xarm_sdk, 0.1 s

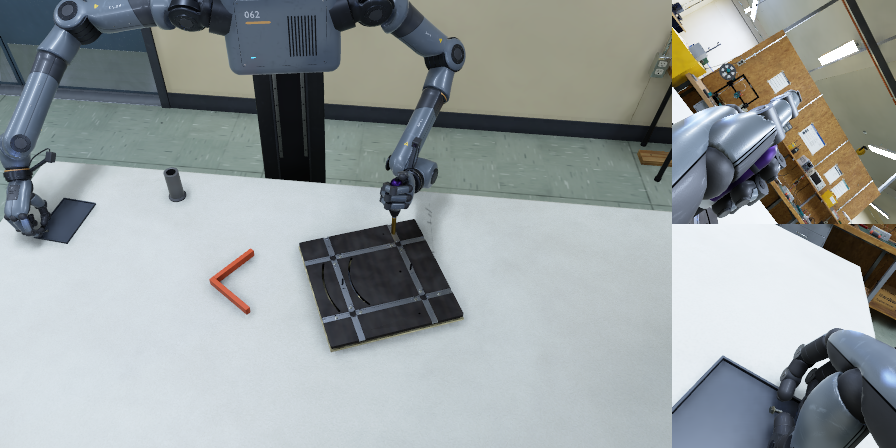R 364 -648 11, 6 24 -97, 97 -23 0, 2, tips 17 33 108, 25 59 109, 6 44 75, -13 40 67. L 455 195 185, 25 -94 24, -93 -31 -21, 0, tips 70 -94 79, 25 -46 84, 6 -35 72, -13 -37 72. Base. Camera 1411 43 1087, -69 5 -73, 7 100 0
right.set_servo_cartesian([364.0, -647.8, 11.3, 179.9, -14.2, 76.6])
right.set_gripper_position(20)
right.move_thumb(17.4, 32.8, 108.0)
right.move_index(25.1, 59.4, 109.1)
right.move_middle(5.6, 43.6, 74.9)
right.move_ring(-13.1, 40.3, 67.1)
left.set_servo_cartesian([454.9, 195.1, 184.9, -41.2, -71.4, 147.9])
left.set_gripper_position(0)
left.move_thumb(69.7, -93.6, 79.1)
left.move_index(24.6, -46.3, 83.9)
left.move_middle(5.6, -35.0, 71.9)
left.move_ring(-12.7, -37.0, 71.9)
base.move(0.0, 0.0, 0.0)

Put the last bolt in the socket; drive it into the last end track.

right.set_servo_cartesian([365.1, -647.0, 7.1, 179.9, -14.1, 77.4])
right.set_gripper_position(22)
right.move_thumb(17.3, 32.2, 107.8)
right.move_index(25.3, 59.2, 108.4)
right.move_middle(5.6, 43.6, 75.1)
right.move_ring(-13.2, 40.3, 67.2)
left.set_servo_cartesian([454.4, 197.1, 178.9, -37.4, -71.9, 144.6])
left.move_thumb(67.2, -95.3, 79.3)
left.move_index(24.7, -45.6, 80.7)
left.move_middle(5.6, -36.9, 67.6)
left.move_ring(-12.8, -37.6, 67.2)
base.move(0.0, -0.1, 0.0)
